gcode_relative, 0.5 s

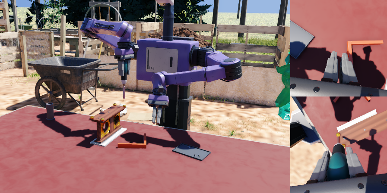R 414 -80 311, 0 0 -100, 98 -18 0, 35. L 477 134 112, 53 15 -84, 27 -96 0, 11. Base. Camera 1642 650 593, -86 -43 -27, -45 89 2

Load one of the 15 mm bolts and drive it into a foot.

T1 G91 G1 X0.3 Y-0.9 Z-2.5 A0.0 B0.0 C0.0 S24.8
T2 G91 G1 X-8.3 Y29.4 Z-11.0 A-5.8 B18.0 C3.5 S10.6
